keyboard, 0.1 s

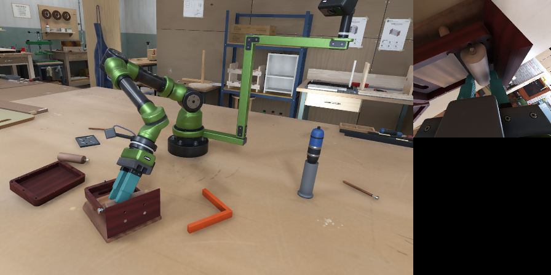R -194 375 568, -31 75 -58, 64 -28 -71, 29. Camera 450, 2 35 94, 100 -5 0

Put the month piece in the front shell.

> f1 w1 x9
